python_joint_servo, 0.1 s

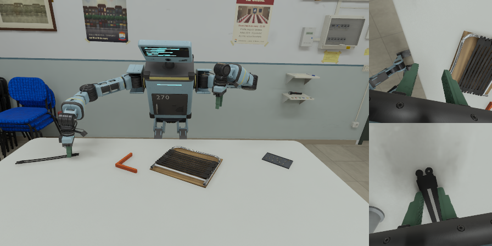R joints 104 59 -86 63 -100 76 -102, 569 -550 18, 3 -11 -99, 95 30 0, 27. L joints 127 60 -74 114 -77 109 119, 440 302 275, 0 0 -100, 89 -45 0, 44. Torso joints 373. Base. Camera 1630 64 654, -92 3 -38, 2 100 2
right.servo_j([1.811, 1.023, -1.505, 1.101, -1.740, 1.333, -1.777])
right.gripper.move(0.027)
left.servo_j([2.225, 1.055, -1.300, 1.993, -1.336, 1.898, 2.085])
left.gripper.move(0.044)
torso.move(0.373)
base.move(0.000, 0.000, 0.000)

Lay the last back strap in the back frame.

right.servo_j([1.838, 1.040, -1.497, 1.136, -1.742, 1.365, -1.809])
right.gripper.move(0.017)
